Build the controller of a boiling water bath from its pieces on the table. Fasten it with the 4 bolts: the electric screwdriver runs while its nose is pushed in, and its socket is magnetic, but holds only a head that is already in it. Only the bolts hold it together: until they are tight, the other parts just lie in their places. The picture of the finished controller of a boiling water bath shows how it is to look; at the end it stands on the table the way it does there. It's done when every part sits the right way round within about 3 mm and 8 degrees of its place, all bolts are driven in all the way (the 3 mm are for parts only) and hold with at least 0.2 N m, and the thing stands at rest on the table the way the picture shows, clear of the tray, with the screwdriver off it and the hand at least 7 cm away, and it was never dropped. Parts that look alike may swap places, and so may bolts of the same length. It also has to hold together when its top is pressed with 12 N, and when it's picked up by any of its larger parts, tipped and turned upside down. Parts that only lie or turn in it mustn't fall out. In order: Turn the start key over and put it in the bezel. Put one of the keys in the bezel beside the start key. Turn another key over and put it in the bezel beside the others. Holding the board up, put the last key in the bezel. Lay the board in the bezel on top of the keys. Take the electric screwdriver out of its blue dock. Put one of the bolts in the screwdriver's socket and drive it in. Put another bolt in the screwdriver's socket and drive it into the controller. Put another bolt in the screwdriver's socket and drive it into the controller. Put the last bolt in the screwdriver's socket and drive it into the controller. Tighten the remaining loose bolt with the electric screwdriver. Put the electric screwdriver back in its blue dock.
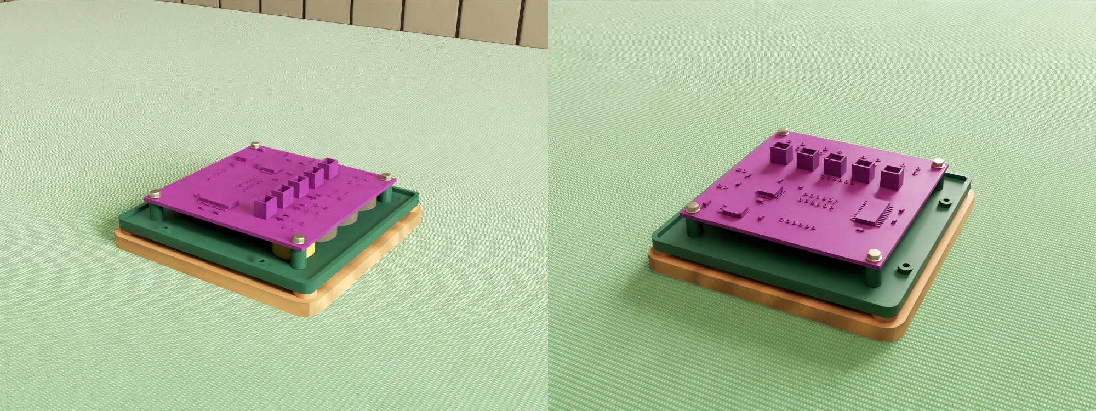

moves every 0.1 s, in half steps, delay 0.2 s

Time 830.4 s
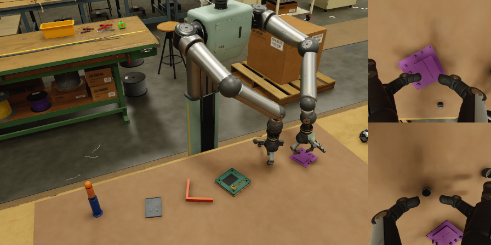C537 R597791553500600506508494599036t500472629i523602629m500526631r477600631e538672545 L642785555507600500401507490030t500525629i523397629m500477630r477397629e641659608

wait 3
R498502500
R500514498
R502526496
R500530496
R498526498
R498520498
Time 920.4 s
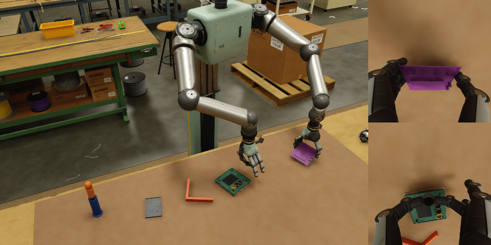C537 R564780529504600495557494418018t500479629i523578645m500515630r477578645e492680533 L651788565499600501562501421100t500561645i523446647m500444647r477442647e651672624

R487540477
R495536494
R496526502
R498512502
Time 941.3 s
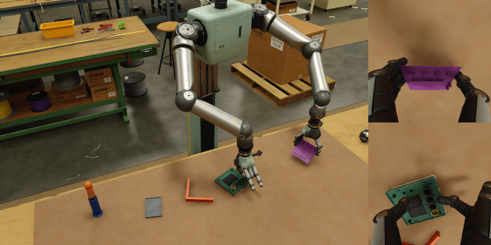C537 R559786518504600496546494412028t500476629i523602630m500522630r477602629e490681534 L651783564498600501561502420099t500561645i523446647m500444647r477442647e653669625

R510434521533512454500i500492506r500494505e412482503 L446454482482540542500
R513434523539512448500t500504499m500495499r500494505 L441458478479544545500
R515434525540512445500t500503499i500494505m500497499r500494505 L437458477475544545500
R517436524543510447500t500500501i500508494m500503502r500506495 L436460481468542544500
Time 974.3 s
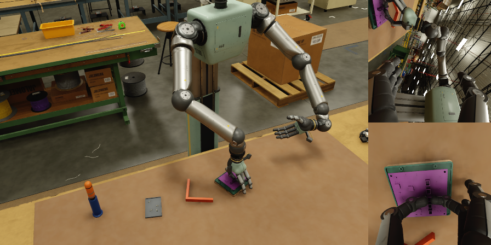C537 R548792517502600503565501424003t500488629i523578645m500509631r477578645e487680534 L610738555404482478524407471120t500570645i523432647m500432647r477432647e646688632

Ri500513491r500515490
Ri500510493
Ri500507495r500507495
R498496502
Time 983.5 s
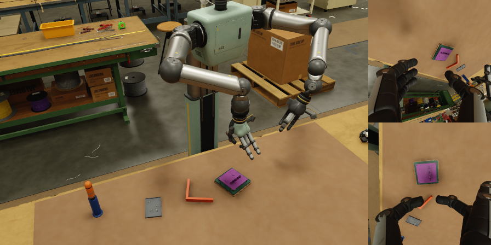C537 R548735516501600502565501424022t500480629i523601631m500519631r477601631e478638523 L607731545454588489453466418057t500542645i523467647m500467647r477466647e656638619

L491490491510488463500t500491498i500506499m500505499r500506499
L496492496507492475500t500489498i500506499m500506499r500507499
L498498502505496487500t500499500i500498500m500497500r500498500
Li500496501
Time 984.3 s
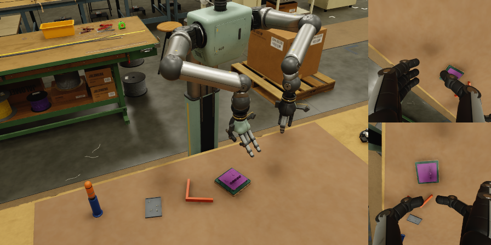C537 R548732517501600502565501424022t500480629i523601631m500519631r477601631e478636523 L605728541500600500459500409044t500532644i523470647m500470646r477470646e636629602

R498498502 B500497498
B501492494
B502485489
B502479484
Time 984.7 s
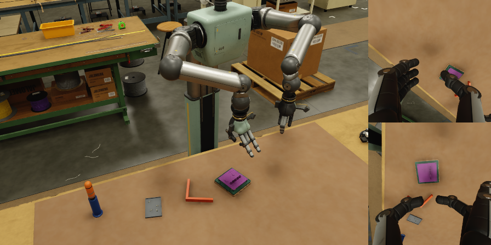C537 R547732517501600502565501424022t500480629i523601631m500519631r477601631e478636523 L604728540500600500458500409046t500532645i523470647m500469646r477470646e635629602

B503472479
B504466474
B504460470
B504455466
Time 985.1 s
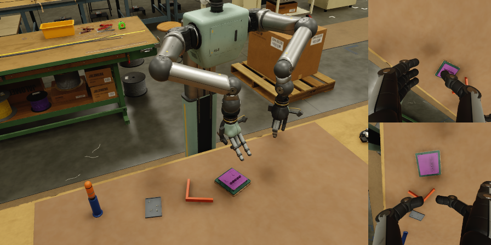C537 R534732511500600502561501421022t500480629i523601631m500519631r477601631e465636520 L593728532499600500454500411046t500532645i523470647m500469646r477470646e626629591

B504451463
B504446459
B505442456
B505439454
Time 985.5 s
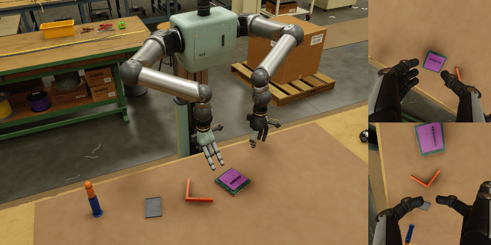C537 R504732499501600502553501415022t500480629i523601631m500519631r477601631e436636516 L564728514500600500446500416046t500532645i523470647m500469646r477470646e603629570

B505436452
B505435451
B505434450
B504434449
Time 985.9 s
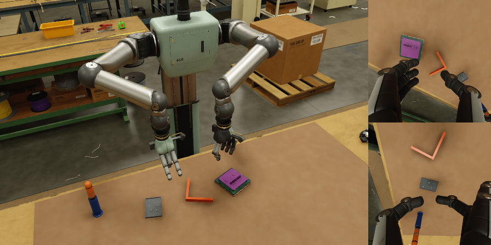C537 R461732488501600502541501409022t500480629i523601631m500519631r477601631e396636515 L523728495500600501435500424046t500532645i523470647m500469646r477470646e570629545

B504436450
B505436452
B505437453
B505441455
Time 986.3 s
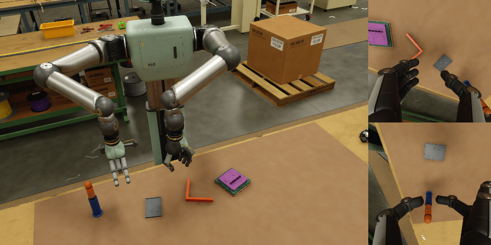C537 R412732484502600502526501404022t500480629i523601631m500519631r477601631e353636520 L474728481500600501424501435046t500532645i523470647m500469646r477470646e529629524

B505444457
B505447460
B504452463
B503457467
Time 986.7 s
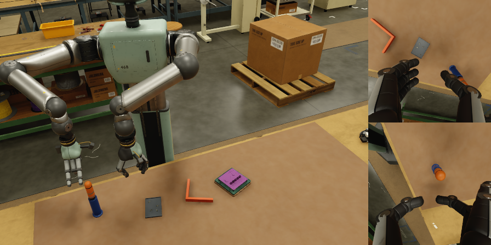C537 R368732486502600502513501401022t500480629i523601631m500519631r477601631e314636530 L429728475500600501416500446046t500532645i523470647m500469646r477470646e489629509

L506498503 B503462471
B503469476
B503475481
B503480485
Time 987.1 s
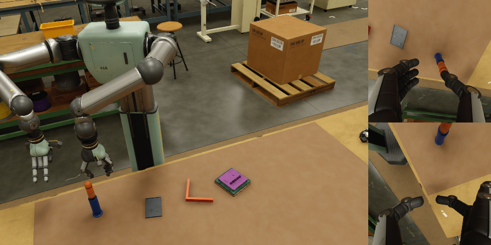C537 R336732492502600501503501400022t500480629i523601631m500519631r477601631e287636541 L395728474500600500410501456046t500532645i523470647m500469646r477470646e459629503

B502487490
hold
hold
hold
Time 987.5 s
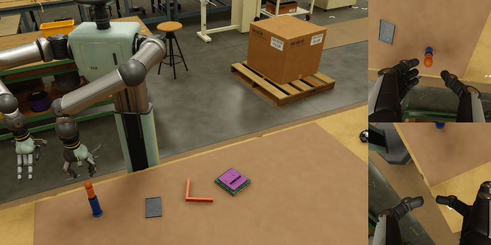C537 R321732495502600501498501400022t500480629i523601631m500519631r477601631e275636547 L380728475500600501408500460046t500532645i523470647m500469646r477470646e445629500

hold
hold
hold
hold
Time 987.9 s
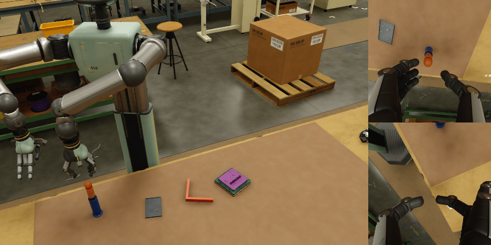C537 R322731495502600501498501400022t500480629i523601631m500519631r477601631e275636547 L381728475500600500408500460046t500532645i523470647m500469646r477470646e444629500

hold
hold
hold
hold
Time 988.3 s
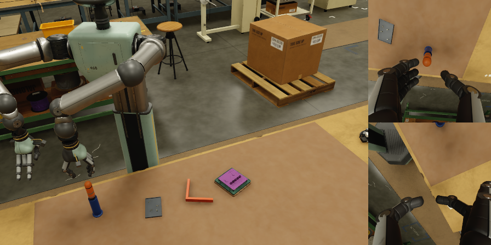C537 R321732495502600501498501400022t500480629i523601631m500519631r477601631e274636547 L379728475500600501408500460046t500532645i523470647m500469646r477470646e444629500

hold
hold
hold
hold
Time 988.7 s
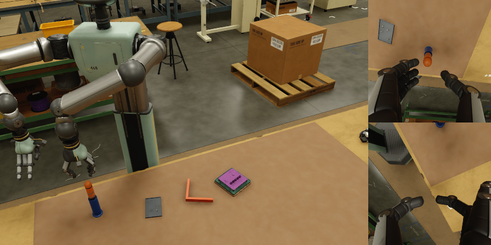C537 R321732495502600501498501400022t500480629i523601631m500519631r477601631e274636547 L380728475500600500408500460046t500532645i523470647m500469646r477470646e444629500

hold
hold
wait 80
L504502504
L509516509
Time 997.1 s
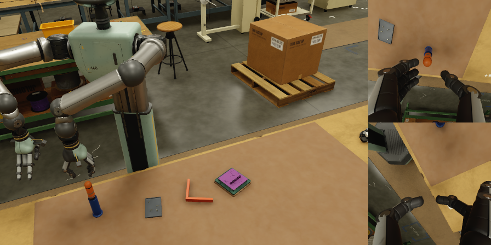C537 R321732495502600501498501400022t500480629i523601631m500519631r477601631e274636547 L380728475500600500408500460046t500532645i523470647m500469646r477470646e444629500

L511534513
L509552509
L504566504
L502574502
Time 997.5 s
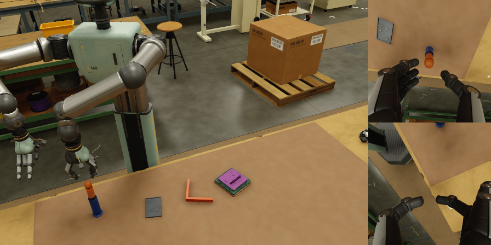C537 R321732496502600501498501400022t500480629i523601631m500519631r477601631e274636547 L381734476500600501408500460046t500532645i523470647m500469646r477470646e445631500

L504574502
L504570504
L503560506
L502548504
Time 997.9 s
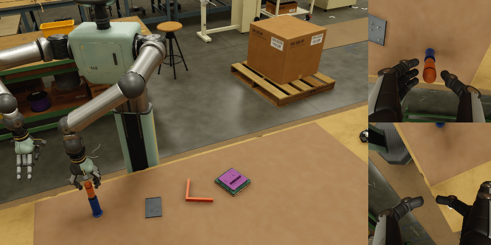C537 R321732495502600501498501400022t500480629i523601631m500519631r477601631e274636547 L381750476500600501408501460046t500532645i523470647m500469646r477470646e443641500

L502536502
L502528502
L502520500
L502510502
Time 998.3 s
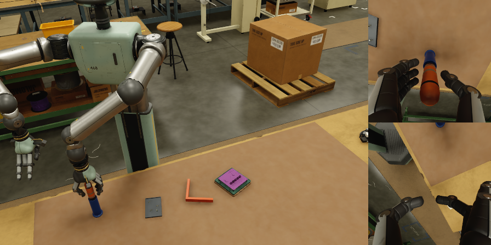C537 R321732496502600501498501400022t500480629i523601631m500519631r477601631e274636547 L381760477500600501408501460046t500532645i523470647m500469646r477470646e440649500

L502502502
hold
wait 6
L503498506498500500500
L503500508t500499500i500502500m500501500r500501500
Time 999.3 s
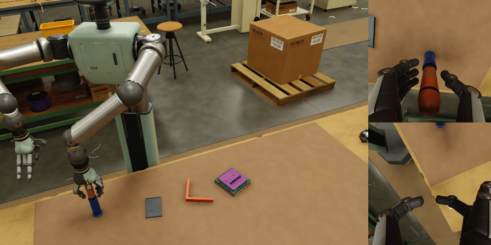C537 R321732495502600501498501400022t500480629i523601631m500519631r477601631e274636547 L381763476500600500408500460046t500532645i523470647m500469646r477470646e439651501

Lt500496500i500505500m500504500r500504500
Li500505500
Lt500496500i500505500m500504500r500504500
Lt500496500i500505500m500504500r500504500
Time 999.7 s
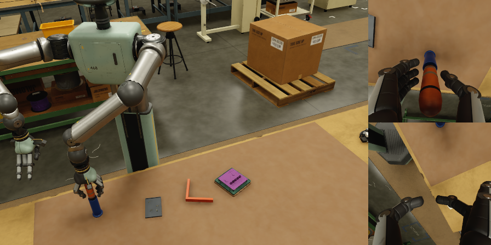C537 R321732495502600501498501400022t500480629i523601631m500519631r477601631e274636547 L381763477500600500408500460044t500532645i523471647m500470646r477471646e440651501

Lt500496500i500505500m500504500r500504500
Lt500496500i500505500m500504500r500504500
Lt500496500i500505500m500504500r500504500
Lt500496500i500505500m500504500r500504500
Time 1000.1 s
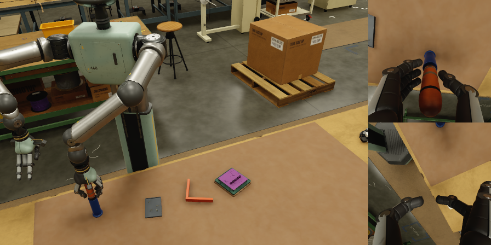C537 R321732495502600501498501400022t500480629i523601631m500519631r477601631e274636547 L381763477500600500408500460034t500527645i523478647m500475646r477476646e440651501

Lt500501500i500505500m500504500r500504500
Li500505500m500504500r500504500
Li500505500m500499500r500504500
Li500505500r500504500
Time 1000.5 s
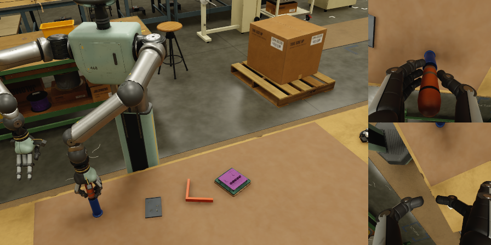C537 R321732495502600501498501400022t500480629i523601631m500519631r477601631e274636547 L381763477500600500408500460028t500524645i523483647m500479646r477480646e440651501

Li500505500r500504500
Li500505500r500504500
Li500506499r500504500
Li500506499r500504500
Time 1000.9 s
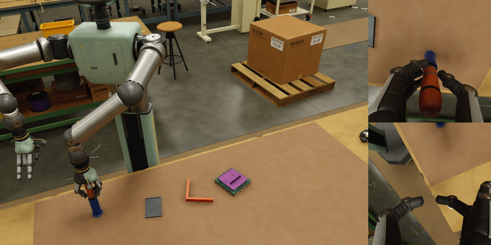C537 R321732495502600501498501400022t500480629i523601631m500519631r477601631e274636547 L381763477500600500408500460030t500526645i523488647m500478646r477485646e440651501

L502496504i500504500r500504500
Lt500497500i500501500m500501500r500501500
Lt500488497i500504498m500506499r500505498
Lt500479493i500508496m500511497r500509496
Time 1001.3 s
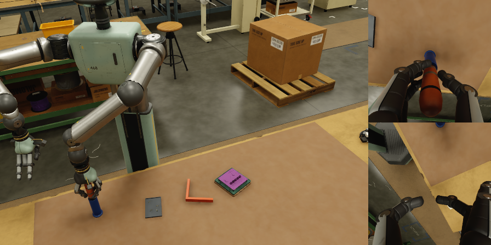C537 R321732495502600501498501400022t500480629i523601631m500519631r477601631e274636547 L381763477500600500408500460030t500526645i523495646m500478646r477489647e440651501

Lt500477491i500509495m500512496r500511495
L504498502t500479491i500509496m500516495r500513495
hold
L504500502t500484494i500502500m500514496r500511496
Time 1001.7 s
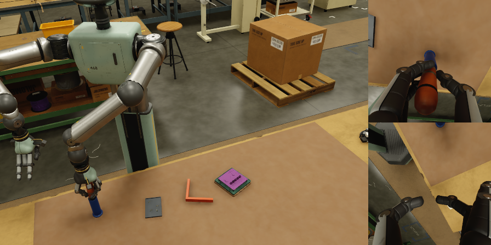C537 R321732495502600501498501400022t500480629i523601631m500519631r477601631e274636547 L381763477500600500408500460025t500521644i523502643m500478647r477490646e440651501

Lt500494498i500498501m500505499r500504499
Lt500501500i500497501m500499500r500499500
Li500496501
L504500502m500499500r500499500
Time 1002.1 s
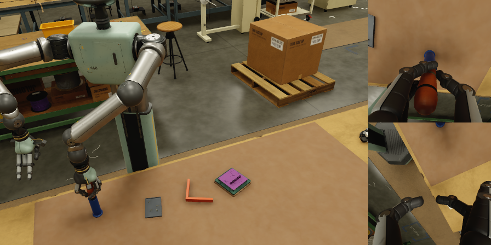C537 R321732496502600501498501400022t500480629i523601631m500519631r477601631e274636547 L381763477500600500408500460025t500521644i523506641m500478647r477490646e440651501

Lt500500499i500497500m500499500r500498500
Lt500502500i500496500m500497500r500496500
Lt500507500i500490502m500494500r500490500
Lt500512501i500481504m500491500r500485500
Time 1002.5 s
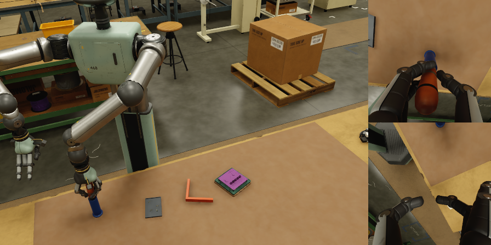C537 R321732495502600501498501400022t500480629i523601631m500519631r477601631e274636547 L381763477500600500408500460029t500523644i523503642m500477647r477489646e440651501

Lt500514501i500481503m500491500r500482500
Lt500508500i500479502r500488500
Lt500502500i500483501m500498499
Lt500499500m500501500
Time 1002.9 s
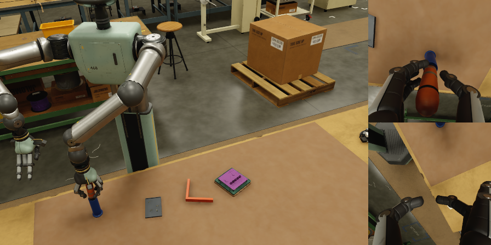C537 R321732495502600501498501400022t500480629i523601631m500519631r477601631e274636547 L382763477500600500408500460043t500531644i523490645m500470647r477478646e440651501

Lt500498500m500502500
Lt500497500m500503500
Lm500502500
hold
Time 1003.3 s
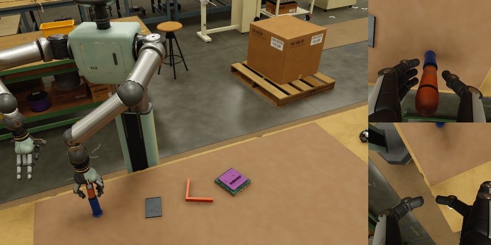C537 R321732495502600501498501400022t500480629i523601631m500519631r477601631e274636547 L381763477500600500408500460050t500535645i523470646m500467647r477469646e440651501

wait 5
L506498501498500502500
L508498499499500506500t500499500i500501500m500501500r500501500
L508496499t500495500i500504500m500505500r500504500
hold
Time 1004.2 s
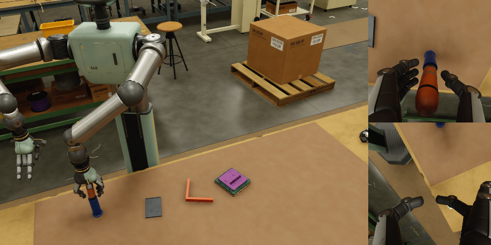C537 R321732495502600501498501400022t500480629i523601631m500519631r477601631e274636547 L382763477500600499408499460046t500533645i523470646m500469647r477469646e441651501

Lt500495500i500504500m500505500r500504500
Lt500495500i500504500m500505500r500504500
Lt500495500i500504500m500505500r500504500
Lt500495500i500504500m500505500r500504500
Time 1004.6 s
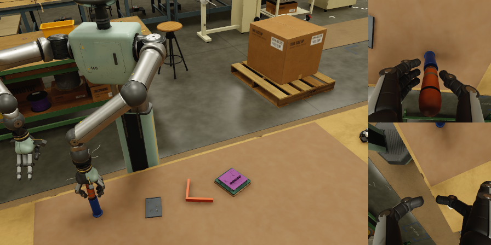C537 R321732495502600501498501400022t500480629i523601631m500519631r477601631e274636547 L382763477498600499408497460037t500529645i523473646m500473647r477473646e443650500

Lt500495500i500504500m500505500r500504500
Lt500501500i500504500m500505500r500504500
Lt500501500i500504500m500505500r500504500
Li500504501m500501500r500504501
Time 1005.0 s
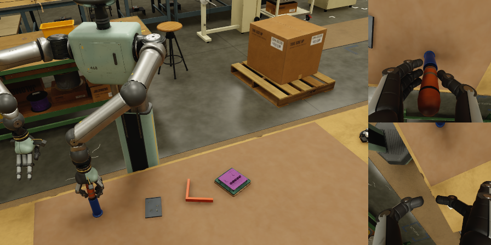C537 R321732495502600501498501400022t500480629i523601631m500519631r477601631e274636547 L382763477498600499408497460027t500524645i523478646m500479647r477477646e443650500

Li500504501m500499500r500504501
Li500505500r500504500
Li500506500r500506500
Li500506500r500506500
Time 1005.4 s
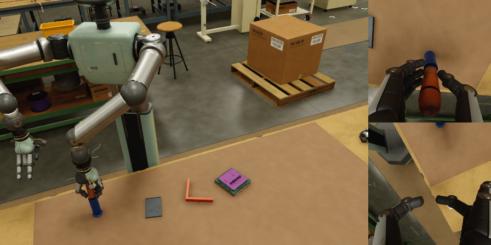C537 R321732496502600501498501400022t500480629i523601631m500519631r477601631e274636547 L382763477498600499408497460027t500526645i523483647m500481647r477482647e443650500

Li500506500r500505500
Li500506500
Li500506500r500501500
Lt500496499i500502499m500503499r500503499
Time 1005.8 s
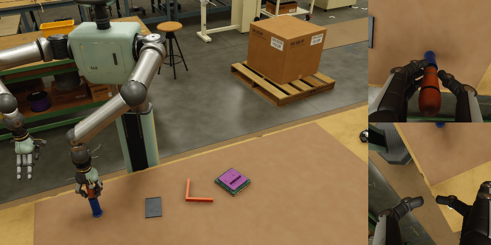C537 R321732495502600501498501400022t500480629i523601631m500519631r477601631e274636547 L382763477498600499408497460028t500526645i523489647m500480647r477487647e443650500

Lt500487496i500505497m500507498r500508497
Lt500478492i500508495m500512496r500513495
Lt500476490i500509495m500513495r500514493
Li500507497m500514496r500515494
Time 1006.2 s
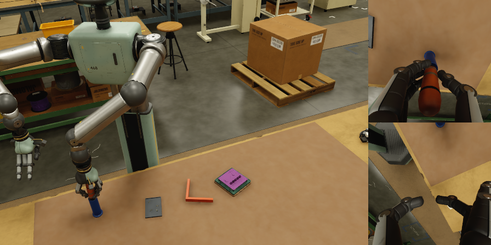C537 R321732495502600501498501400022t500480629i523601631m500519631r477601631e274636547 L382763477498600499408497460025t500524645i523495646m500482646r477488647e443650500

L504490502r500516494
L504478502m500514495
L504466502r500516493
L502458504t500479491m500515494
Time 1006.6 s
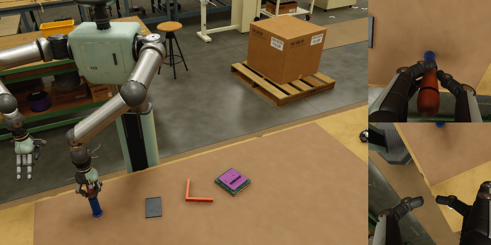C537 R321732495502600501498501400022t500480629i523601631m500519631r477601631e274636547 L382762477498600499408498460022t500522644i523503641m500482647r477488647e443650500

L502446504
L502434504
L504428504r500517493
L505426506
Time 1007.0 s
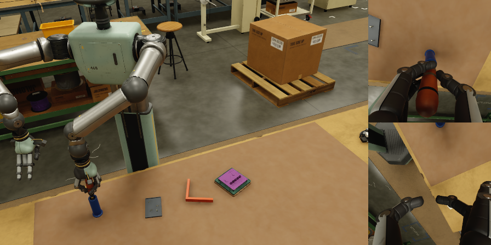C537 R321732495502600501498501400022t500480629i523601631m500519631r477601631e274636547 L383755477498600499408498460022t500522644i523504641m500481647r477488647e445645499

L506428503
L506434503
L504448502t500479492
L502464500t500480492r500517492
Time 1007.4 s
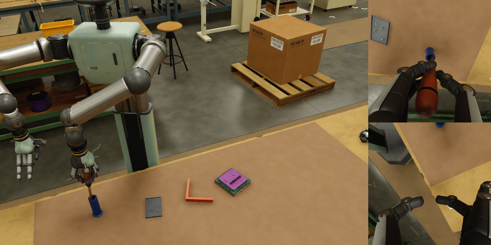C537 R321732495502600501498501400022t500480629i523601631m500519631r477601631e274636547 L383739477497600499408497460022t500521644i523504641m500481647r477488647e449635499

L500480502m500516494e496486502
hold
hold
hold
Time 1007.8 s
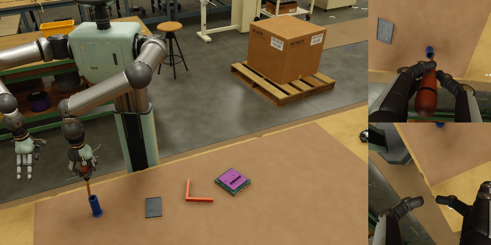C537 R321732495502600501498501400022t500480629i523601631m500519631r477601631e274636547 L383731477497600499408497460022t500521644i523504641m500481647r477488647e450630499

hold
hold
Lr500518492
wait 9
Lt500481493
hold
hold
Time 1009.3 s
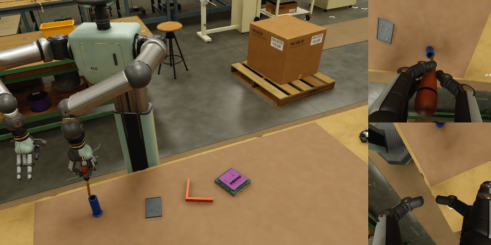C537 R321732495502600501498501400022t500480629i523601631m500519631r477601631e274636547 L383731477497600499408497460022t500521644i523504641m500481647r477488647e450630499

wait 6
Lr500518491
hold
hold
Lr500518492
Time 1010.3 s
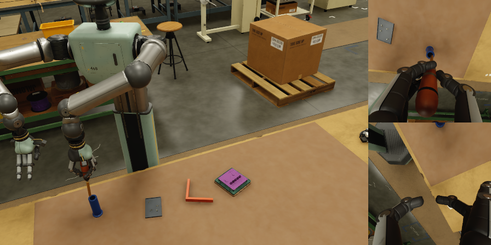C537 R321732495502600501498501400022t500480629i523601631m500519631r477601631e274636547 L383731477497600499408497460022t500521644i523504641m500481647r477488647e450630499

hold
hold
hold
hold
hold
hold
hold
hold
hold
hold
hold
hold
hold
hold
Lm500516494
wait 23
Lr500518491
hold
hold
hold
